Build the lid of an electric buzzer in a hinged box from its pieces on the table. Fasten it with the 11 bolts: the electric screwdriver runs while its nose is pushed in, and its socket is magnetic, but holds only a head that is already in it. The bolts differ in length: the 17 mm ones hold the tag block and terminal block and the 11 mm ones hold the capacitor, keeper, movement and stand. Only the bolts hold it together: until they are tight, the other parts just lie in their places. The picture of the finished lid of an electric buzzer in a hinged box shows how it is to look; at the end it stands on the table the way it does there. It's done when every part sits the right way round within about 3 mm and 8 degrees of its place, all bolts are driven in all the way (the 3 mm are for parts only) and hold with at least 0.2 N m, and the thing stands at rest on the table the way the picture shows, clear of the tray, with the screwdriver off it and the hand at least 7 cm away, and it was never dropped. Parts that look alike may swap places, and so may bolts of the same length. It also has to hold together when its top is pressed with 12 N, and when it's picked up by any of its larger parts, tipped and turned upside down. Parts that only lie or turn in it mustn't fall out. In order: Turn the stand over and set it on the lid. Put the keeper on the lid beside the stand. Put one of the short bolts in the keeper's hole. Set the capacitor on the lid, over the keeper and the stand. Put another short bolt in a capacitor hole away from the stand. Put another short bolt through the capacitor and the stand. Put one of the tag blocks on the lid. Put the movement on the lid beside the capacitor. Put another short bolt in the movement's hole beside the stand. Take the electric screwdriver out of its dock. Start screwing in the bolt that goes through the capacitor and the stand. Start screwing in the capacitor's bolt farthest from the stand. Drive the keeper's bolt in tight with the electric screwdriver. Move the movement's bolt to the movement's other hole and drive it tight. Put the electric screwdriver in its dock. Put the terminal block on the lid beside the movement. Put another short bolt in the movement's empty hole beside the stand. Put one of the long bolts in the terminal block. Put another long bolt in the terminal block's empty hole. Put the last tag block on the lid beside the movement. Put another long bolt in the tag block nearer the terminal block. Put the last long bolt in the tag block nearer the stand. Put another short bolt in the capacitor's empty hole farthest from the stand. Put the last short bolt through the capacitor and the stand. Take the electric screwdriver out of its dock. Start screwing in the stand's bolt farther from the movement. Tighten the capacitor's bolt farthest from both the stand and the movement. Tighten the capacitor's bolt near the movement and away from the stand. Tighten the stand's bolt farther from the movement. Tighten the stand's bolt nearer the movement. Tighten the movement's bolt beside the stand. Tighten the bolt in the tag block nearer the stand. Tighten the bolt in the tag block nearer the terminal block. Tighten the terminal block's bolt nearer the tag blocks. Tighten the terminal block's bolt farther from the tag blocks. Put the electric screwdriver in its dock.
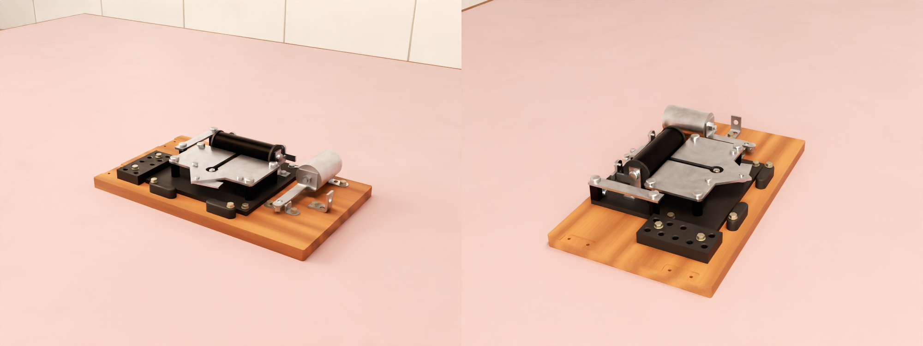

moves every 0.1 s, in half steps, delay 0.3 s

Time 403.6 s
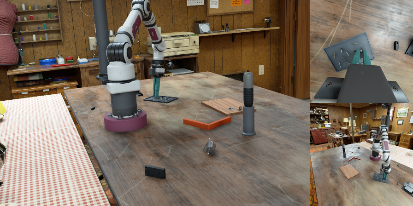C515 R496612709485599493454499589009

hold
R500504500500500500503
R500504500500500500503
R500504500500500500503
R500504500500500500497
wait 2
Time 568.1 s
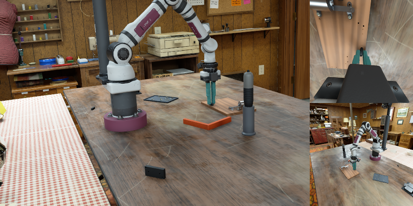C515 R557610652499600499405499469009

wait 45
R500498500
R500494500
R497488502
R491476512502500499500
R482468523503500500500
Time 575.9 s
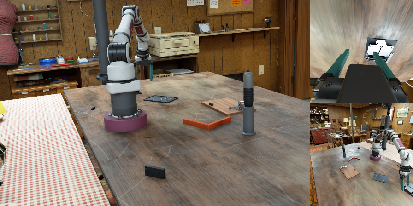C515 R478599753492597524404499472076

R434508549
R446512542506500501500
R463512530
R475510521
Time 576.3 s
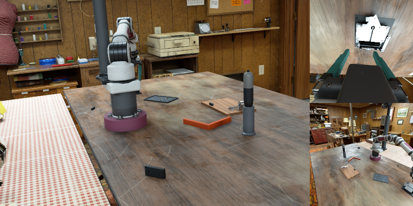C515 R464599764491596527404499473076

R488508514
R495506506
hold
R500500503
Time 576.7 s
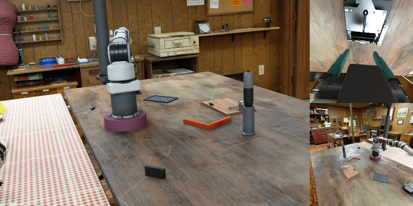C515 R455601770491595529404499473076

hold
hold
hold
hold
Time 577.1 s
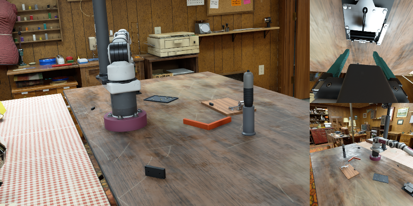C515 R454602771491595529404499473076

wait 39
R500502500
R500506500
R500516500
R502526499
R502532499
R502528499
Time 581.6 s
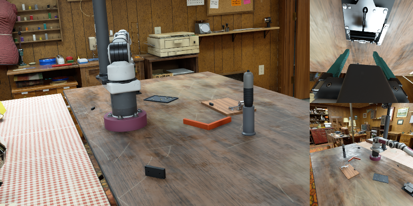C515 R454603771491595529404499473076

R502524499
R502522499
R500516497
R501508494
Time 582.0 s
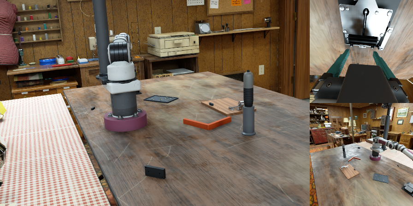C515 R455609771491595529404499473076

R500502493
R500502490
R502500486
R501498482
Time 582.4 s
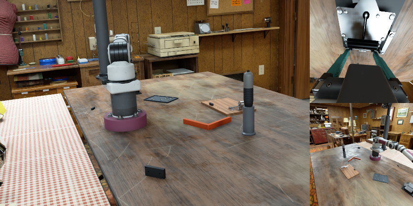C515 R455612770491595529404499473076

R501498472
R502500459
R503502450
R501504447
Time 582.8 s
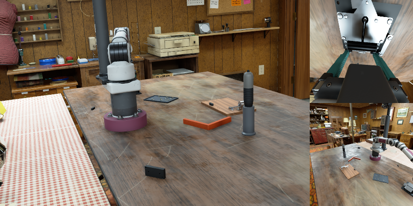C515 R455612767491595530404499473075

R501504444
R504504445
R506504444
R506504444
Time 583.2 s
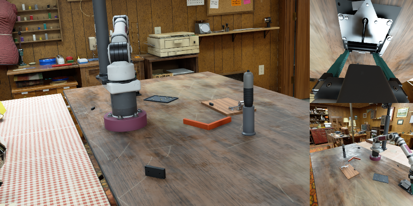C515 R456612759491595531404500473076

R506506444
R504508445
R503508450
R502508456
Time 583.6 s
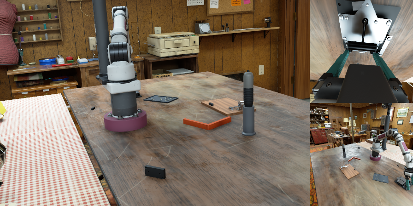C515 R457611747491595531404500473076

R500506470
R499502486
R499492496
R500476500
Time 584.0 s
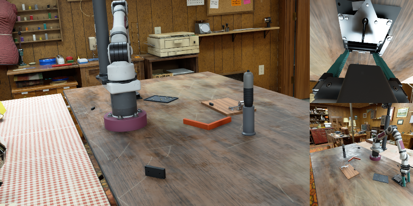C515 R457611738491595531404500473075

R500466503
R501470504
R500478503
R498484501
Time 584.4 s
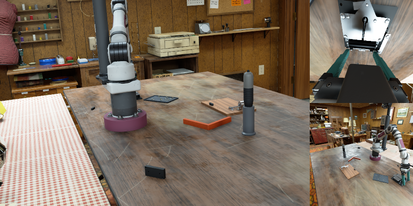C515 R457608738491595530404499473076

R500492500
R500496500
hold
hold
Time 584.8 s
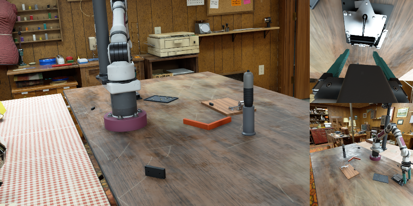C515 R457604738491595529404499473076

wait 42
R500500500500496500500
R500498500497490500504
R500496497496484498500
R500496497493478498500
